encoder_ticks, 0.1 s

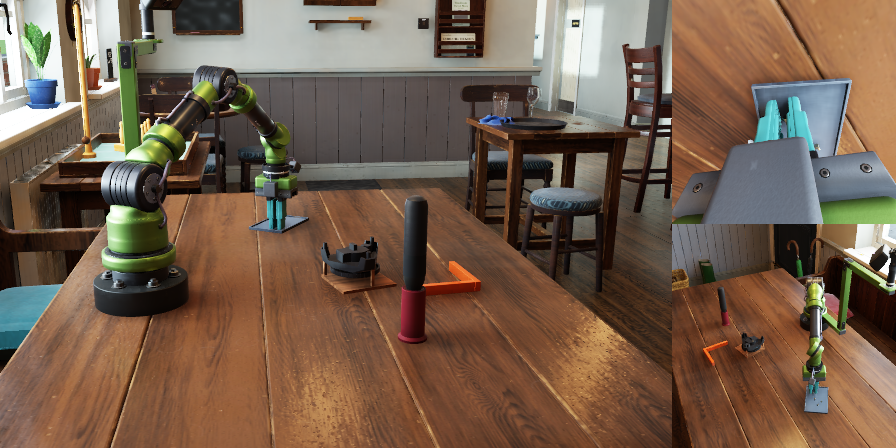R joints -57 54 4 69 -23 67 159, 272 467 15, 0 0 -100, -91 42 0, 11. Camera 201 -1313 489, 12 96 -26, 99 -12 0
1396,2657,2098,2837,1789,2813,3858,11

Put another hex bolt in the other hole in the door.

1396,2657,2098,2837,1789,2813,3858,7
